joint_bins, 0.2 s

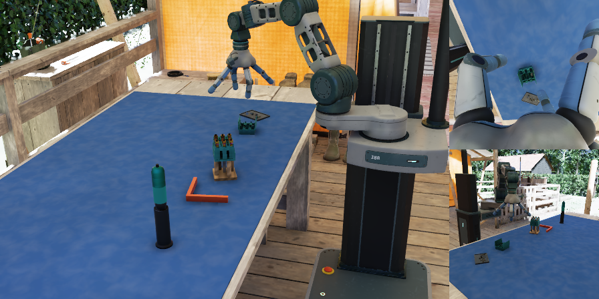R joints 79 42 28 83 0 69 18, -140 -532 209, 0 0 -100, -77 -64 0, 93, tips 0 -56 158, 124 0 138, 0 56 158, -124 0 138. Torso joints 570. Base. Camera 1767 15 823, -87 -28 -40, -30 95 -3

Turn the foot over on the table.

144 127 144 104 125 137 156 148 128 128 128 128 128 128 128 128 128 128 128 128 128 128 128 128
